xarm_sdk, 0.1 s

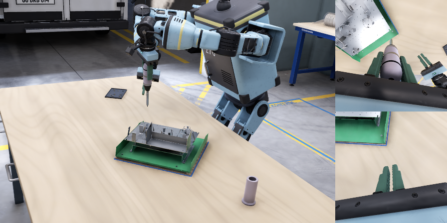R 482 -26 891, 38 52 -76, 87 -49 9, 8. L 582 200 1064, -14 -19 -97, -1 -98 19, 36. Base. Camera 1231 1580 1546, -44 -81 -39, -89 46 6
right.set_servo_cartesian([482.4, -26.5, 891.2, 173.4, -39.6, 64.6])
right.set_gripper_position(61)
left.set_servo_cartesian([581.8, 200.5, 1063.7, 168.9, 7.7, -1.9])
left.set_gripper_position(277)
base.move(0.0, 0.0, 0.0)

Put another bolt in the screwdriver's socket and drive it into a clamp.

right.set_servo_cartesian([480.0, -80.3, 879.7, 171.7, -33.2, 68.5])
right.set_gripper_position(69)
left.set_servo_cartesian([604.7, 241.2, 1066.3, 173.1, 5.4, -0.8])
left.set_gripper_position(0)
base.move(-0.1, 0.2, 0.0)
